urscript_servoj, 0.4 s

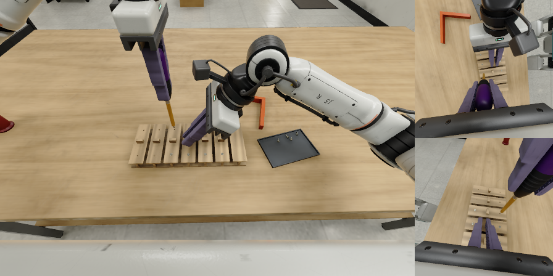R joints 64 26 -63 111 -100 79 -13, 397 50 57, 0 56 -83, 100 0 0, 11. L joints 92 23 -66 93 93 -115 -19, 449 95 176, 0 1 -100, -100 0 0, 31. Torso joints 222. Base. Camera 142 0 420, 58 0 -82, 0 -100 0
servoj([1.1094, 0.4549, -1.0918, 1.9419, -1.7464, 1.3717, -0.2328]) # right
rq_move(234) # right
servoj([1.6111, 0.3976, -1.1441, 1.6198, 1.6297, -2.0149, -0.3293]) # left
rq_move(193) # left
set_torso([0.222])
set_base([0.000, 0.000, 0.0000])

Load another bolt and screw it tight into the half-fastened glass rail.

servoj([1.1082, 0.4534, -1.0944, 1.9388, -1.7473, 1.3722, -0.2336]) # right
rq_move(233) # right
servoj([1.6081, 0.3987, -1.1449, 1.6221, 1.6276, -2.0129, -0.3292]) # left
rq_move(255) # left
